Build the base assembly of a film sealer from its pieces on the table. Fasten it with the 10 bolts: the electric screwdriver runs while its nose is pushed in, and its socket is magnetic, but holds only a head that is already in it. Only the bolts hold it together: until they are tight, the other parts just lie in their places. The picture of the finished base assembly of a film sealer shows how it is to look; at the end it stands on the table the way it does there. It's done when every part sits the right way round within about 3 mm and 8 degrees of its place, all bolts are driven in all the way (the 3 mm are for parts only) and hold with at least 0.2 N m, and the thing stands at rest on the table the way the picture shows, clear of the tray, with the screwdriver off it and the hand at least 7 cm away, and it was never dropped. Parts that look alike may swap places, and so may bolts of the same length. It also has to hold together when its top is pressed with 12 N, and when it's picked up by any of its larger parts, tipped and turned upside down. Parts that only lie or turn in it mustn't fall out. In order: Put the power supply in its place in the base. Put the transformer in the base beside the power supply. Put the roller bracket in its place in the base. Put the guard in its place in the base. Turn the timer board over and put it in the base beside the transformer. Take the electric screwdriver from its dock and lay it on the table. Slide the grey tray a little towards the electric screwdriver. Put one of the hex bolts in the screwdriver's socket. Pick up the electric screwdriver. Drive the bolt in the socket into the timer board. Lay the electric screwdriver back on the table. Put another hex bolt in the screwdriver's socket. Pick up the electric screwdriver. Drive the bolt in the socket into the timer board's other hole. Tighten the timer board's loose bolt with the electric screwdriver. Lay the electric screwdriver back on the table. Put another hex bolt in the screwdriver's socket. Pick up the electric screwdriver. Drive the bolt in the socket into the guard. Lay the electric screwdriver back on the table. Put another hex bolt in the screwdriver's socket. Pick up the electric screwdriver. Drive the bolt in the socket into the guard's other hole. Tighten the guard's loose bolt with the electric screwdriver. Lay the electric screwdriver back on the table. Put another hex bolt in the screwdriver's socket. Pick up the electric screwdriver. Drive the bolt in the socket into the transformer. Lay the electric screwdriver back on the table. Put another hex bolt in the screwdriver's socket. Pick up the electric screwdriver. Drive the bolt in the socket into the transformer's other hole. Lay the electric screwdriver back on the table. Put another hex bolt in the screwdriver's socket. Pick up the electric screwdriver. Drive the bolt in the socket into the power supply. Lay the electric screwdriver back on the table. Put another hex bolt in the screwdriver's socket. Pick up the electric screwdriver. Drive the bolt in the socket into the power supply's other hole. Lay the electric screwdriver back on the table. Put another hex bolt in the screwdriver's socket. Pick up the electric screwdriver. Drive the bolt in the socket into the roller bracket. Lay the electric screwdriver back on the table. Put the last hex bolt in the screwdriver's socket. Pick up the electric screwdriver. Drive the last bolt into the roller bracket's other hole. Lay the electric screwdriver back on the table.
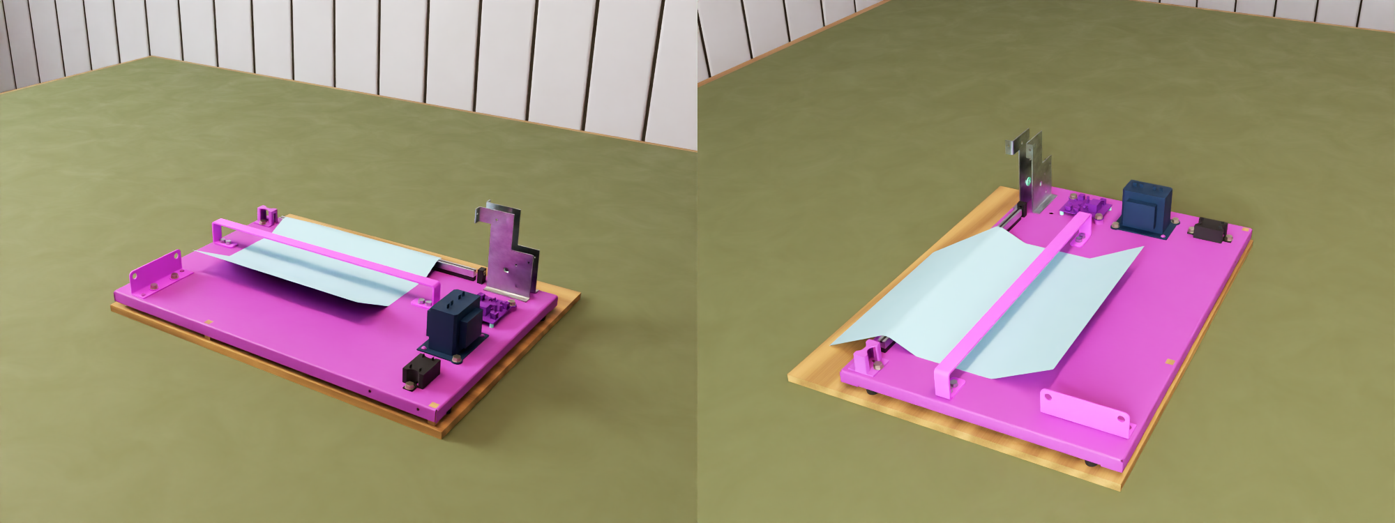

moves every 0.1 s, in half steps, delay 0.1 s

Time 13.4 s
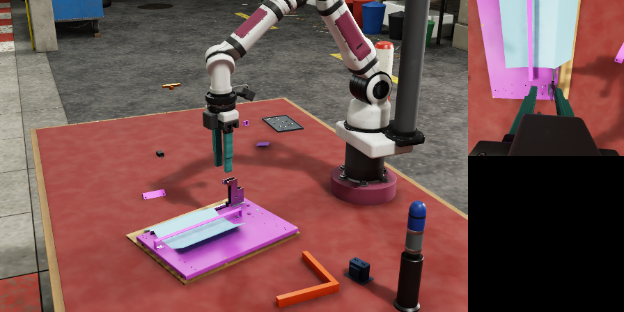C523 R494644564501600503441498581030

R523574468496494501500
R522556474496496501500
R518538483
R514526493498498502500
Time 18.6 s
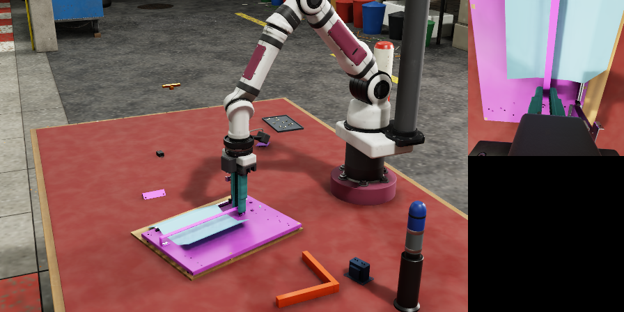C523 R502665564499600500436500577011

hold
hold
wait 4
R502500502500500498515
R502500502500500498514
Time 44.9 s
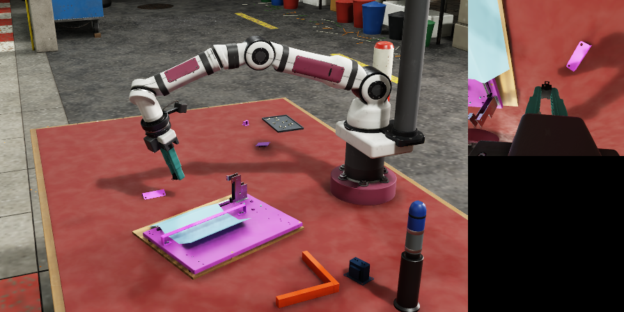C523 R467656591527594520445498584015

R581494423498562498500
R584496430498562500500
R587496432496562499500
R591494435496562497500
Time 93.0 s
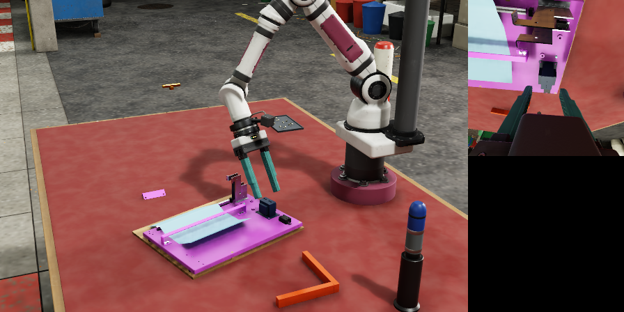C523 R518654564531587462577500563055

R460474508507504504507
R442468515511506506500
R430468524512508509508
R420470531512508509500
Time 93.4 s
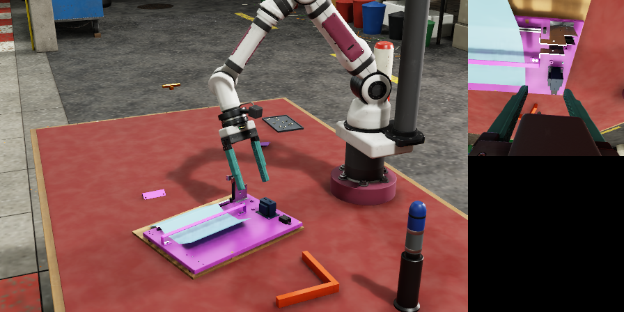C523 R506648567526590467580499560070

R414472533514508509507
R413480535516510510500
R413490537516510511500
R412500541516510511500
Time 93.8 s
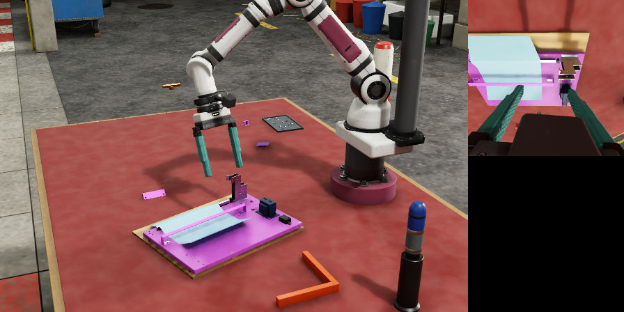C523 R488644575519595475584498555077

R411508547516510511500
R410516549516510511500
R414522550516508511500
R417528548516508511500
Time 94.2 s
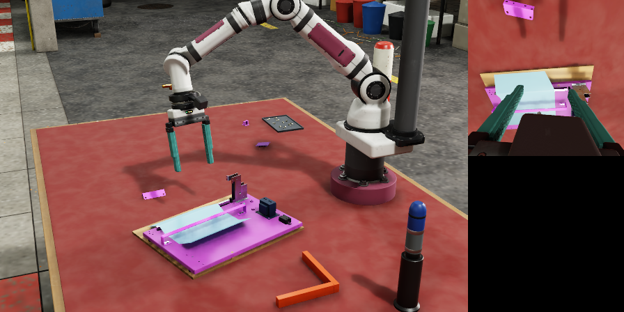C523 R470646585511598485587497549077

R416536550516510511500
R420542551514508511500
R426544552514508511500
R437542546512506509500
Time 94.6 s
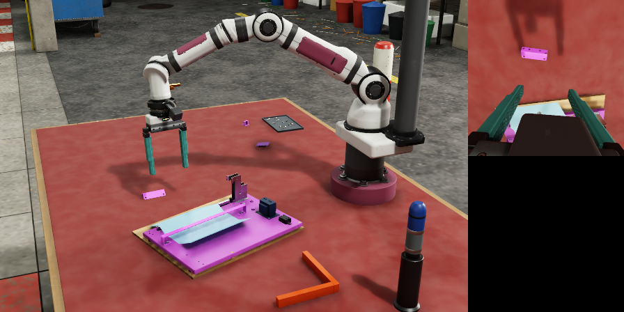C523 R453654595505600495590498543077

R450540537509504508500
R467532524507504507500
R479524514
R488514508
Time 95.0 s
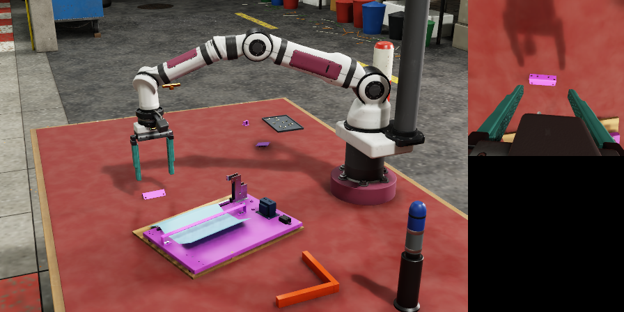C523 R446661601501600499592499540077

R493506503502500502500
hold
hold
hold
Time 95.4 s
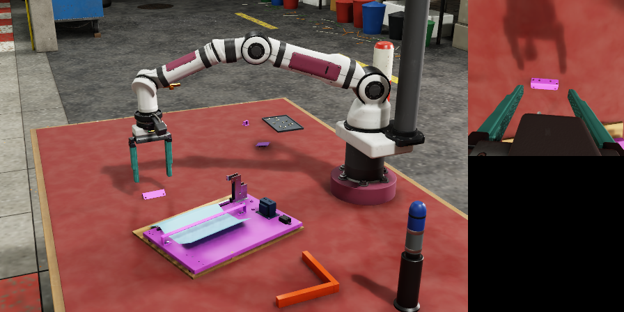C523 R445661601500600500592500540077

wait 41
R500504500
R500508498
R498514498
R498520498
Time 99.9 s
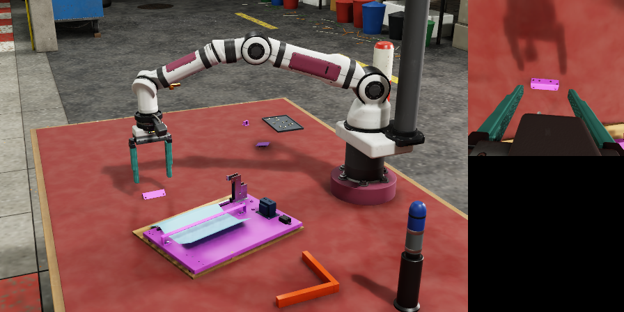C523 R445662601500600500592500540077

R496526497500498500500
R496528497
R498528498
R501526496
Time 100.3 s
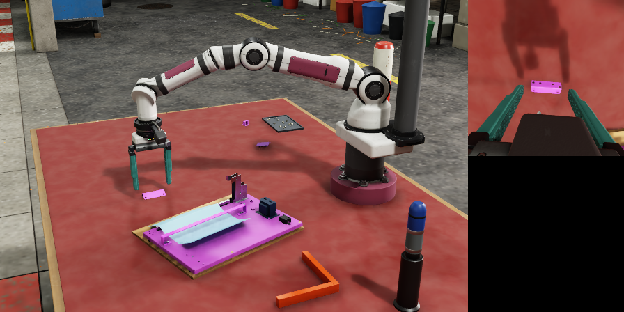C523 R444668601500600500591499541077

R501522496
R502516498
R500510500
R500506500
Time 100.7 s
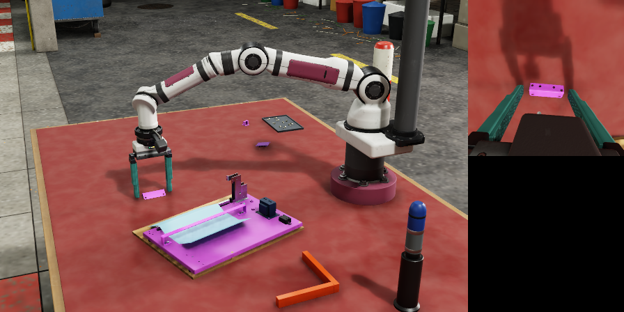C523 R445672600500600500591500541077

R500504500
hold
hold
R500500500500500500460
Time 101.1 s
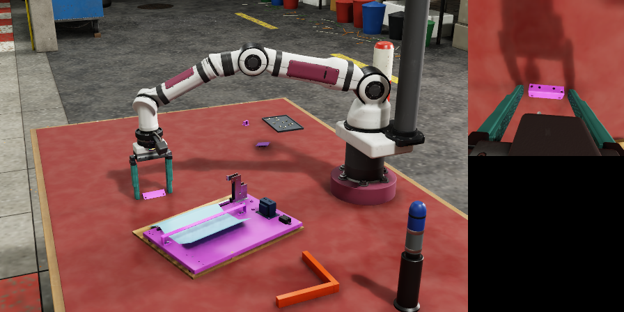C523 R444673600500600500591500541077

R500500500500500500460
R500500500500500500460
R500500500500500500460
R500500500500500500490
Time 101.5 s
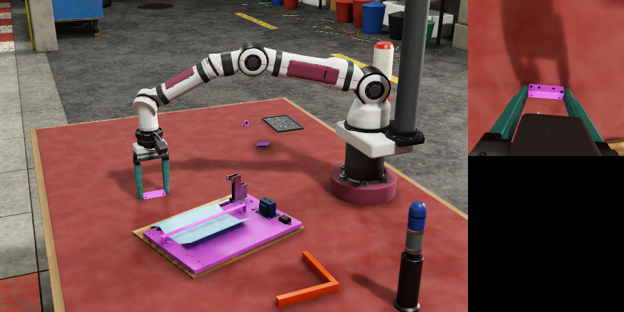C523 R445673600500600500591500541059

R500500500500500500490
R500500500500500500490
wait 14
R500496500
R500490500
R500486500500494500500
R500484500500488500500
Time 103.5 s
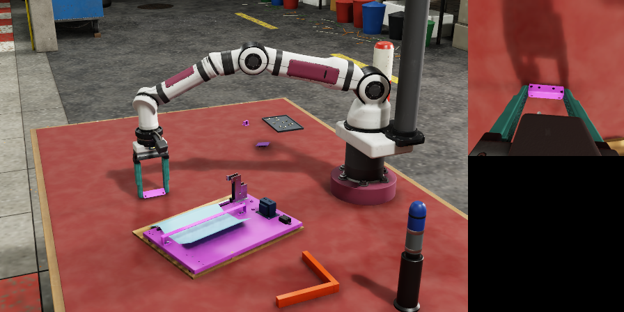C523 R444671600500600500591500542059

R500484500500480500500
R500482500500468500500
R500486500500456498500
R500492500500448498500
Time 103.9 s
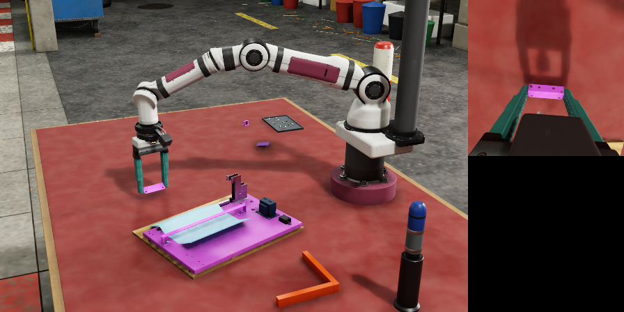C523 R445668600500600500579500562059

R500498500500442500500
R500500500500438500500
R500500498498436500500
R500500498498436500500
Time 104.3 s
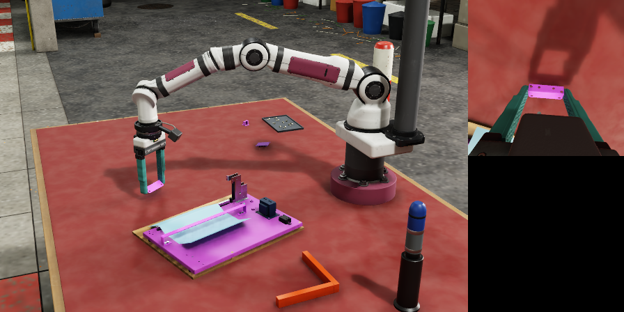C523 R445668600500600500544500590059

R500498500500436500500
R500498500500436500500
R500500500500438500500
R500502500500442500500
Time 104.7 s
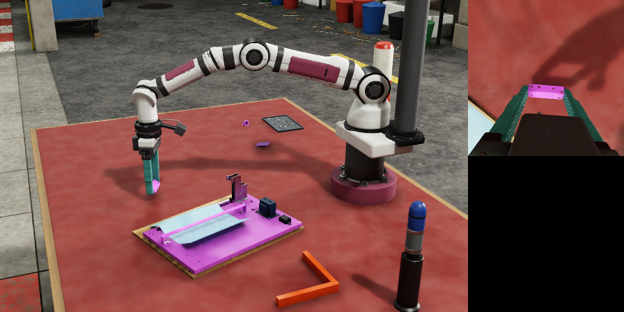C523 R445667600500600500499500600059

R500506500500450500500
R500508500500460500500
R500512500500472500500
R500516500500482500500
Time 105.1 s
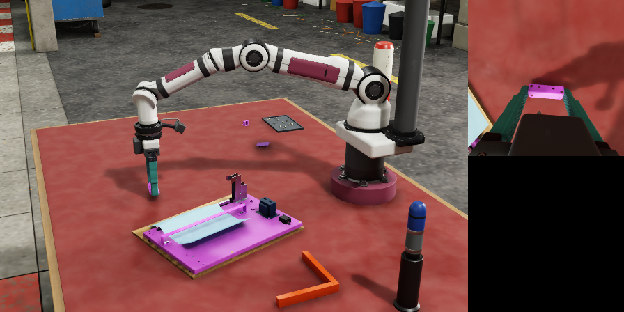C523 R445669600500600500469500595059

R500518498
R500516498
R500512500
R500508502
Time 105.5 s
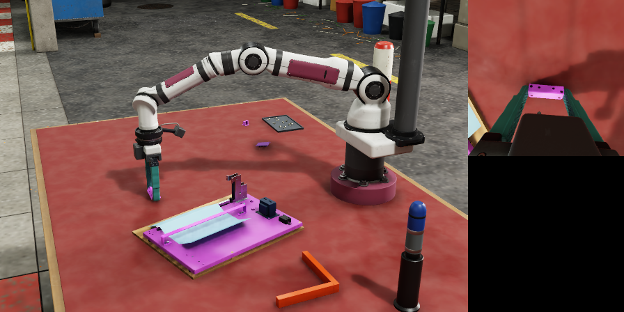C523 R445673600500600500465500594059

R500504502500498500500
R500502500
hold
hold
hold
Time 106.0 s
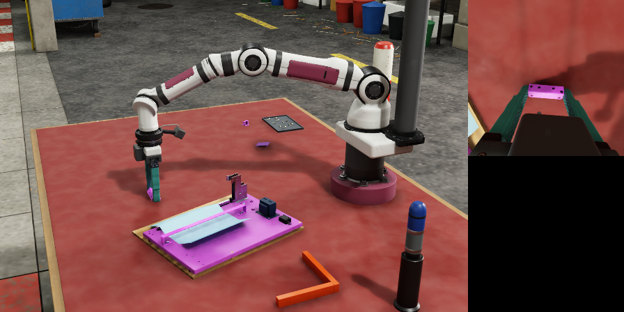C523 R445673600500600501464499593059

hold
R500502500500500500514
R500502500500500500508
hold
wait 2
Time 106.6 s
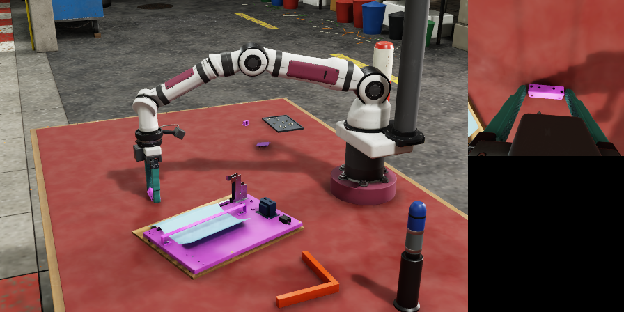C523 R445673600500600500464500593067

hold
hold
R500500500
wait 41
R500498500
R500492500
R500486500498504500504
R500480500494508499500
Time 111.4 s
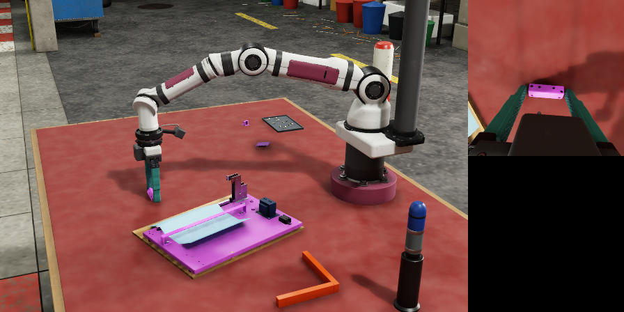C523 R445672600500600501465499594067

R498474500489516496500
R498468500485524493500
R500470500479534492500
R500472498471542490500
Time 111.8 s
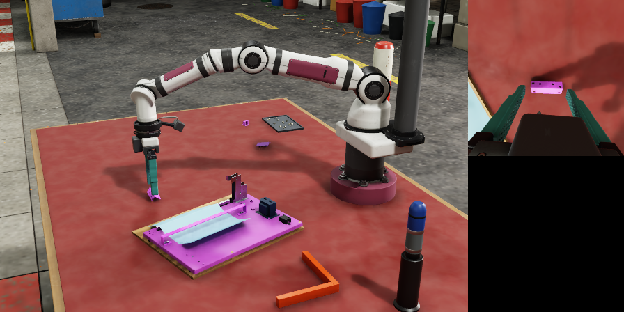C523 R445666600503600492478509597071

R502476498468548487500
R504480501466550487504
R504484501466550487503
R502484502466550489500
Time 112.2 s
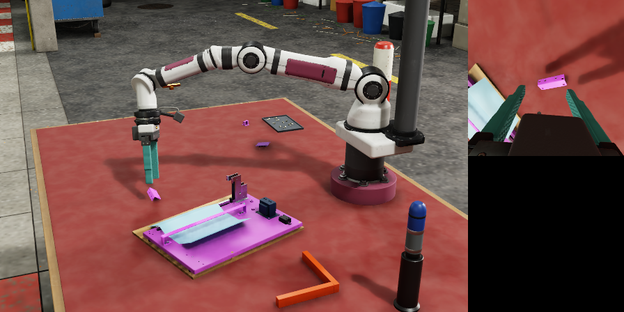C523 R445661600504594467514532594072

R502486502466552487500
R500488502466552487500
R500490500466550487500
R500490498466550489500
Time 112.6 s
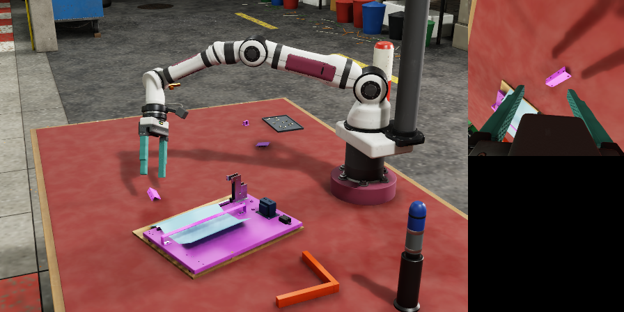C523 R445658600495583445550550571074

R500490498466552489504
R500494500468552487500
R500496500468550487500
R502498500466550487500
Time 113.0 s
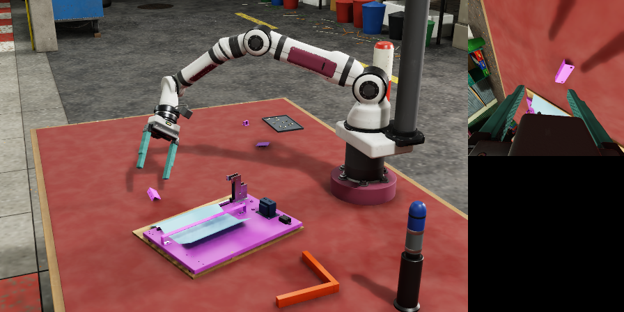C523 R445657600475567430577557528078

R502500500466550487500
R500500500466550487500
R500500500466550489500
R500502500466552489500
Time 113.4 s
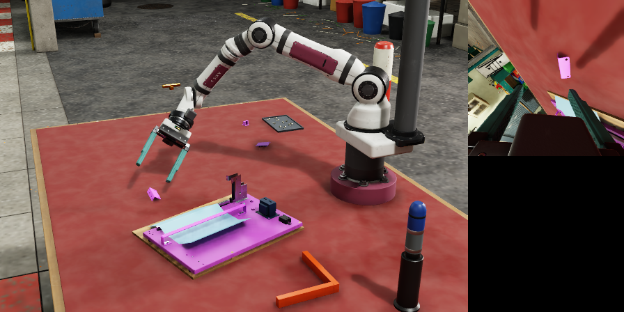C523 R445657600457554428585552489078

R500504500468552487500
R500506500468550487500
R500508498466550487500
R500510498466552487500
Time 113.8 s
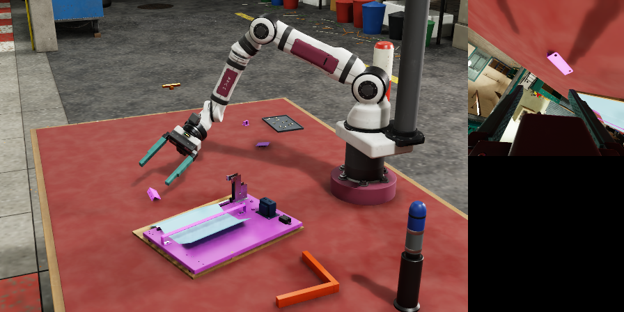C523 R445658600433541438574534442078

R500512500468550489500
R498514500468548489500
R498514500471544490500
R498514500477538491500
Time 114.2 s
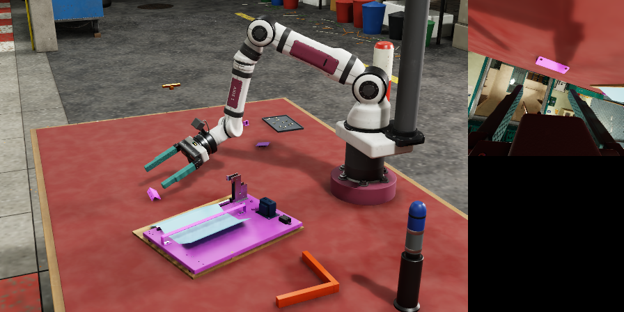C523 R445660600418535454553514416078

R500512500483528492500
R500508500487520495500
R500504500
R500502500498504500500
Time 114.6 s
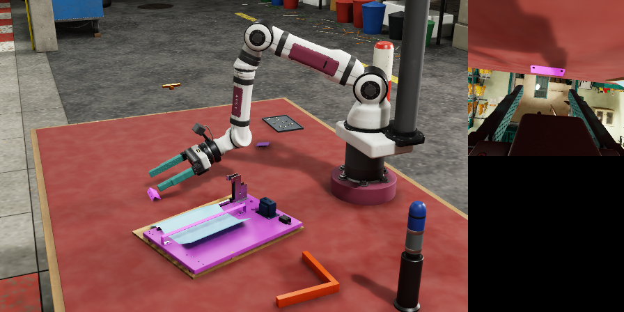C523 R445663600412534466537501407078

hold
hold
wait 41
R500504500
R500508500
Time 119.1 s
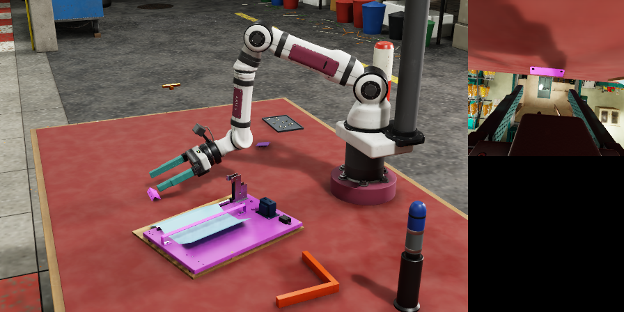C523 R445663600412534466536501407078

R498514502
R498518502
R498520502
R500520500
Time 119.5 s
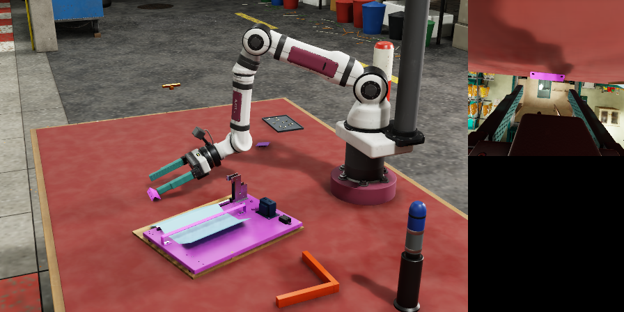C523 R445666600412534466536501407078

R500518500
R500516500
R500510500
R500506502
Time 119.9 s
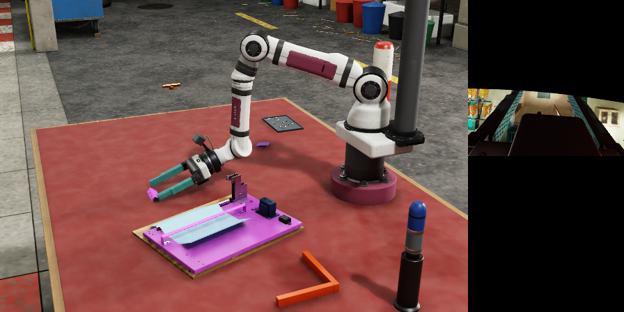C523 R445670601412534466536501407078

R500504502
hold
hold
R500500500500500500460
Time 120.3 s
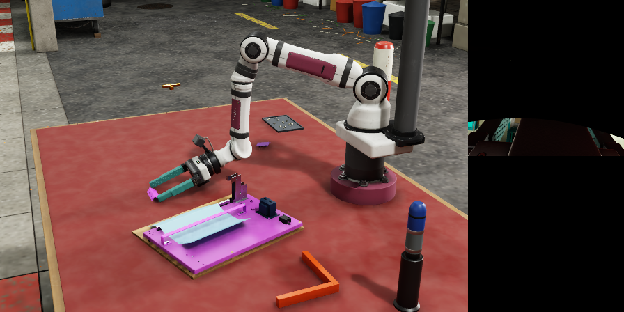C523 R445670601412534466536501407078

R500500500500500500460
R500500500500500500460
R500500500500500500460
R500500500500500500460
R500500500500500500490
